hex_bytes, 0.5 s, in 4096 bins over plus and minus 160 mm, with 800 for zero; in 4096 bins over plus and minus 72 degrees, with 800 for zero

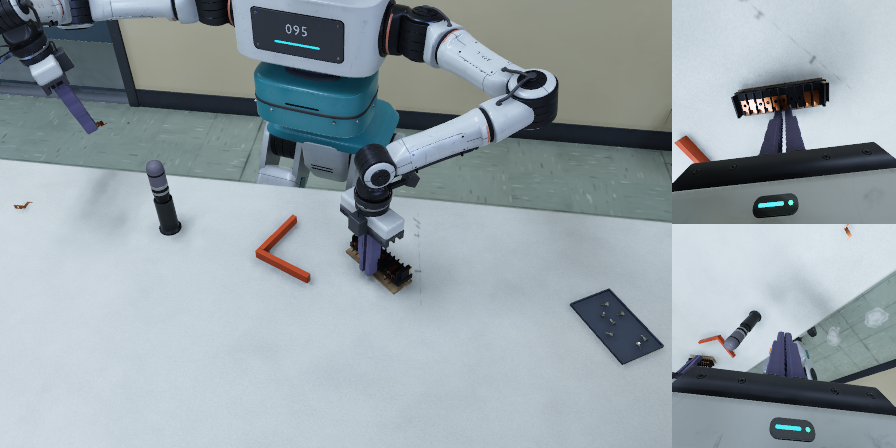R -503 744 1039, 30 95 2, -47 13 87, 1. L 66 938 827, -1 100 -1, 64 0 -77, 6. Base. Camera 961, 0 70 71, 100 0 0

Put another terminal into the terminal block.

3C342F9888436BAB59FFE7377D86338127EB7D3EFD800800800
